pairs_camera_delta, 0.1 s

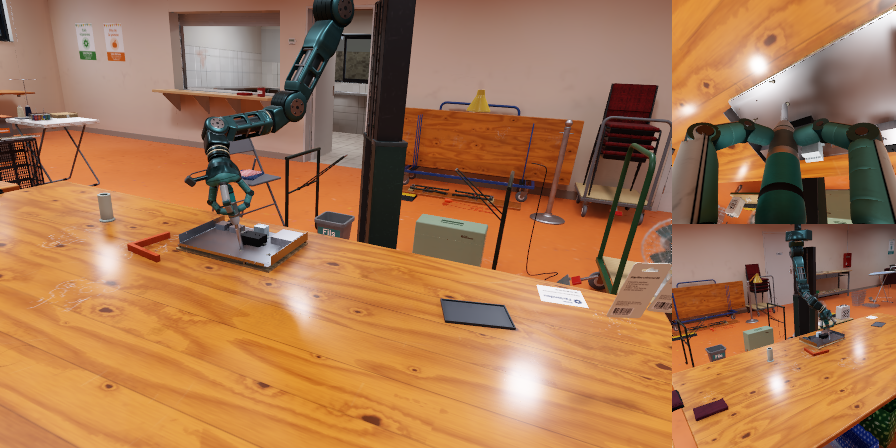R -282 -25 1157, 21 95 24, -13 -21 97, 24, tips 0 -21 135, 18 10 134, -17 10 134. Base. Camera 494, 5 -94 -34

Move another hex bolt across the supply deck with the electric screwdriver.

position x=+1 y=+0 z=-1 rotation rx=-1.9 ry=-12.6 rz=-2.3 grip=-15 thumb thumb_x=+0 thumb_y=+12 thumb_z=-9 index index_x=-12 index_y=+5 index_z=-4 middle middle_x=+14 middle_y=-18 middle_z=-16 | base forward=+0 left=+0 turn_left=+0.0
